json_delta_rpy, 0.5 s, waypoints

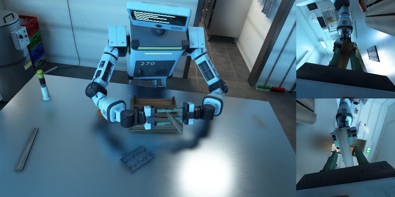R 585 -12 176, 0 100 0, -42 0 91, 52. L 556 9 165, 1 -100 0, 42 0 -91, 30. Base. Camera 1363 -285 937, -76 16 -63, 15 99 7

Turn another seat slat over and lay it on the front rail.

{"right": {"position": {"x": -0.7, "y": -25.7, "z": 0.9}, "rotation": {"roll": -0.7, "pitch": -0.2, "yaw": 0.0}, "grip": 0.48}, "left": {"position": {"x": 0.1, "y": 0.1, "z": -0.4}, "rotation": {"roll": 0.1, "pitch": -0.1, "yaw": 0.0}, "grip": 0.14}, "base": {"forward": -0.2, "left": 0.2, "turn_left": 0.0}}
